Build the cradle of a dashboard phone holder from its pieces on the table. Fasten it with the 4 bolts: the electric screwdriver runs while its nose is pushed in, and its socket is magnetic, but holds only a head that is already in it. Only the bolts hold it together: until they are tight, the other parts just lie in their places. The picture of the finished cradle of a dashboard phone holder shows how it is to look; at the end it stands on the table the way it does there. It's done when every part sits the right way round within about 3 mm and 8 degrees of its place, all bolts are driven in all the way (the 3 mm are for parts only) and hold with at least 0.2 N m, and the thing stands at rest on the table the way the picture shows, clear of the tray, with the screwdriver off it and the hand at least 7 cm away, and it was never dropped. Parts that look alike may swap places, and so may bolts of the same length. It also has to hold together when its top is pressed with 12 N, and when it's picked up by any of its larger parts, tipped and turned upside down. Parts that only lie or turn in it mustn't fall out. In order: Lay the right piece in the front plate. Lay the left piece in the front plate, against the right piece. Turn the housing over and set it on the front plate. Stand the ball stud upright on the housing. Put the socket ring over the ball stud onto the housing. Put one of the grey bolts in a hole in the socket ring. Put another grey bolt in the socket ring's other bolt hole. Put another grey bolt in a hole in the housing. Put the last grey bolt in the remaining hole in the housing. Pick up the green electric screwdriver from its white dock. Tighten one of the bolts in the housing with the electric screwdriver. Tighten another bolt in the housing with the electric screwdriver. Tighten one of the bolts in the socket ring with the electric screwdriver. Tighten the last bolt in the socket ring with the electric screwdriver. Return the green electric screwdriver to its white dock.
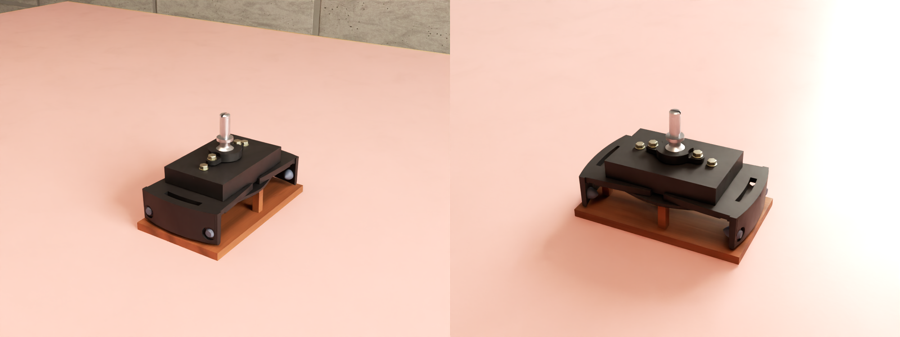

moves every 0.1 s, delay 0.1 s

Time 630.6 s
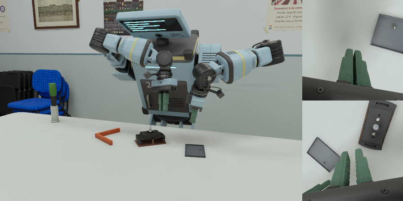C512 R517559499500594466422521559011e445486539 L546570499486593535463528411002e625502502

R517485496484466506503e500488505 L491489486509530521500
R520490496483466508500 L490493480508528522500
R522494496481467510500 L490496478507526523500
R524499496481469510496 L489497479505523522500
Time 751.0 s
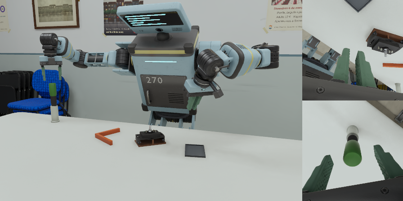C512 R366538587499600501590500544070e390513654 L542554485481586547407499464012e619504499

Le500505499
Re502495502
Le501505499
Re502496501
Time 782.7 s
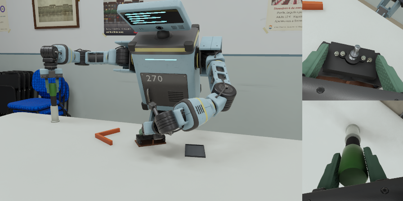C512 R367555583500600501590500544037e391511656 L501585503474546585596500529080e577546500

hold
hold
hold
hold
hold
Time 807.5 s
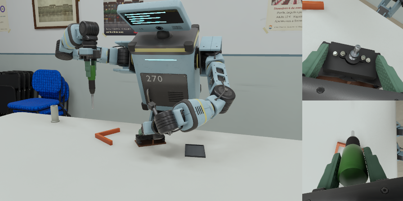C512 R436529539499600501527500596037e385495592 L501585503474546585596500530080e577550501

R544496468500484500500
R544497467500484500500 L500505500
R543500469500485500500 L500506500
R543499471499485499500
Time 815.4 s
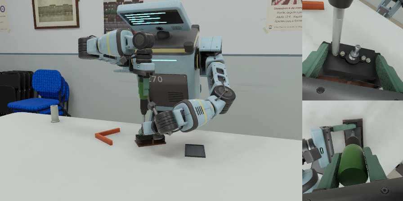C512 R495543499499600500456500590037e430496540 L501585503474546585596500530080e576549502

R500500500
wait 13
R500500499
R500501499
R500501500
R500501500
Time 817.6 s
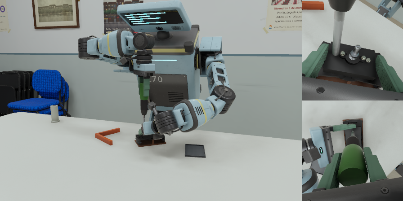C512 R495544499499600499452500588037e430496540 L501585503474546585596500530080e576549502

R499501500501482500500
R499501500501482500500
R500501500501482500500
R500501500501482500500 L500505500
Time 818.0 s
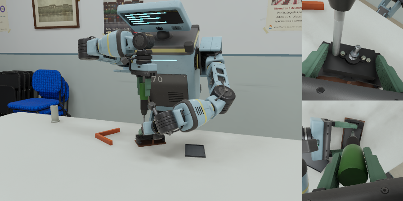C512 R494544499499600499430500572037e430497540 L501585503474546585596500530080e576549502

R500500500501482500500
R500500500501485500500
hold
R499501500
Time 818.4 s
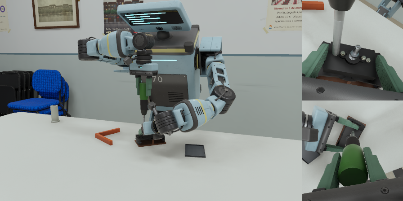C512 R495544499499600499415500553037e430498540 L501585503474546585596500529080e576549502

hold
hold
R500501500
L500506500
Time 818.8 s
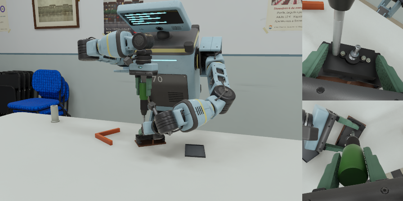C512 R494544499500600499415500553037e430498540 L501585503474546585596500530080e576549502

Re502507498
hold
hold
R499500500 L500505500
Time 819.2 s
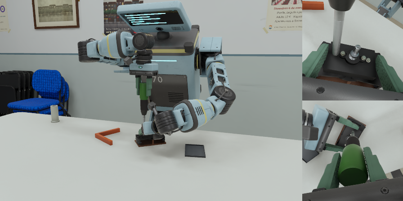C512 R494544499500600499415500553037e430500539 L501585503474546585596500530080e576550501

hold
R500501500
hold
L500506500
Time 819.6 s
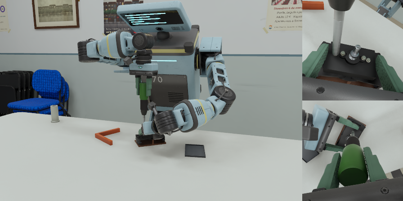C512 R495544499499600499415500553037e430500539 L501585503474546585596500530080e576549501

R499500500501496500500
R499501500501489500500
R500501500501484500500
R500501501501482501500
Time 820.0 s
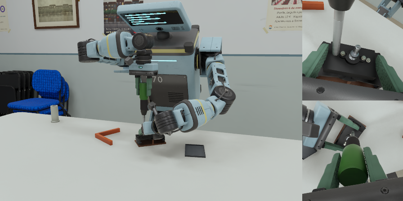C512 R494544499500600499409500540037e430500539 L501585503474546585596500530080e576550501

R500500501501482501500
R499501500501482500500
R499501500501482500500
R499500501501482501500
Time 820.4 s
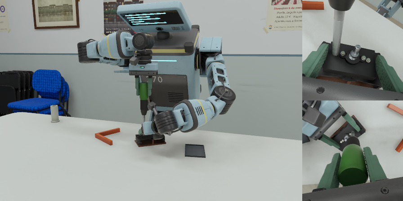C512 R494544499500600498401500513037e430501539 L501585503474546585596500529080e576550501

R500499500501485501500 L501505500
R499500500
R499500500
hold
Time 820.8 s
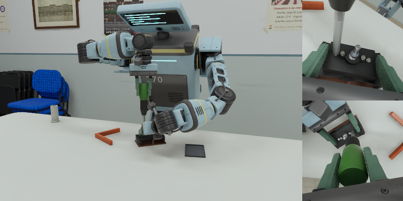C512 R494544499500600499400500500037e429501539 L501585503474546585596500530080e576550501

L501506500
hold
hold
Re502505499
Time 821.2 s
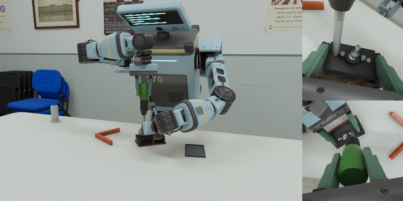C512 R494544499500600499400500500037e430501539 L501585503474546585596500530080e576550501

R499501500
hold
hold
hold
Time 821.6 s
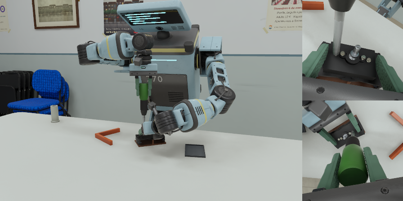C512 R495544499500600499400500500037e430503539 L501585503474546585596500530080e576549502

hold
hold
R499501499501501501500
R499501499501508501500
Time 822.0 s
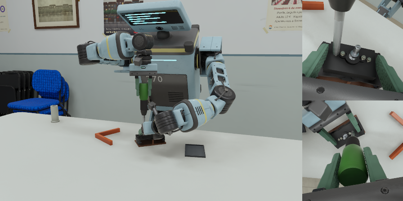C512 R494544499501600499400501501037e430503539 L501585503474546585596500530080e576549502

R500501500500515501500
R500501500500518501500
R499500500501518501500
R499500499501518501500
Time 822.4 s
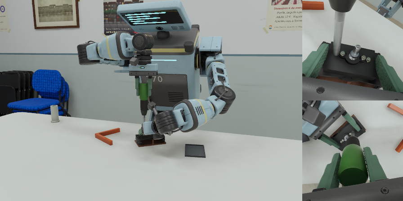C512 R494544499500600499403501526037e430502539 L501585503473546585595500530080e576549502

R499501500501518501500
R500501500501518501500
R500501500501516501500
R499501500501509501500
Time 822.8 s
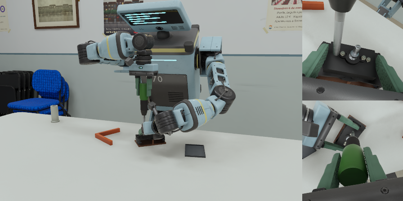C512 R495544499500600499414500551037e430502539 L501585503473546585595500530080e576549502

hold
hold
R500500500501500501500
hold
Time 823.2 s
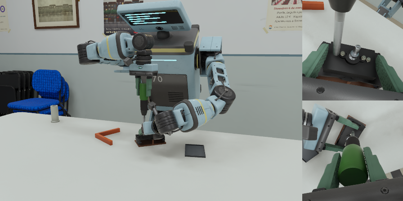C512 R494544499500600499415500553037e430502539 L501585503473546585595500530080e576549502

hold
hold
R499501500
hold
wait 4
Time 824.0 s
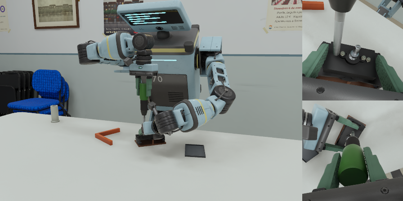C512 R495544499500600499415500553037e430502539 L501585503473546585595500530080e576549502

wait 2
R499502500
R499503500
R500504500
R500504500
R499504500
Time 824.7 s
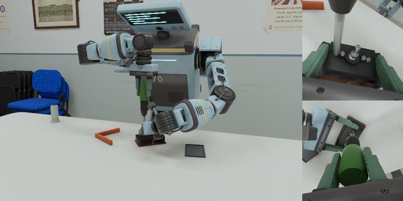C512 R495545499500600499415500553037e430502539 L501585503473546585595500530080e576549502

R499504500
hold
R499504500
R499505500
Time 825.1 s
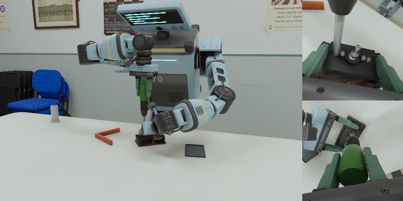C512 R495545499500600499415500553037e430503539 L501585503473546585595500530080e576549502

hold
hold
hold
R500505499
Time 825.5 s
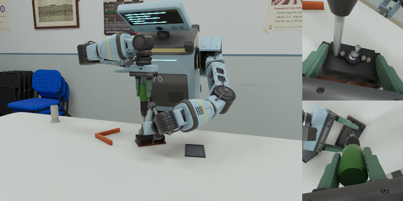C512 R494545499500600499415501553037e430503539 L501585503473546585595500530080e576549502

hold
R499504500
R499504500
hold
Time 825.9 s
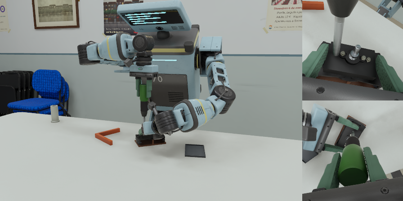C512 R495546499500600499415500553037e430503539 L501585503473546585595500530080e576549502

R499505500
hold
hold
hold
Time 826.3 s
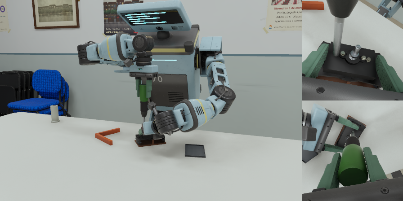C512 R495546499500600499415501553037e430503539 L501585503473546585595500530080e576549502

hold
R499505499
hold
hold
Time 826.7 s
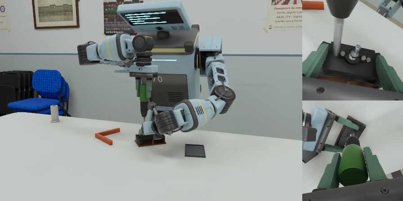C512 R494546499500600499415500553037e430503539 L501585503473546585595500530080e576549502

R500505500
hold
hold
hold
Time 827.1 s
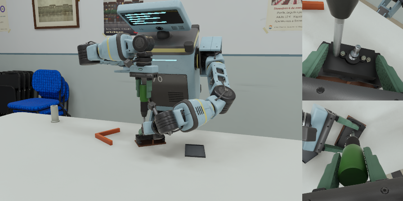C512 R495546499500600499415500553037e430503539 L501585503473546585595500530080e576549502

hold
hold
hold
R499505500
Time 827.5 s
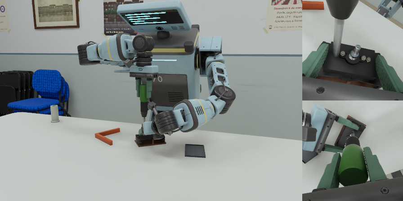C512 R495546499499600499415500553037e430503539 L501585503473546585595500530080e576549502

hold
hold
hold
hold
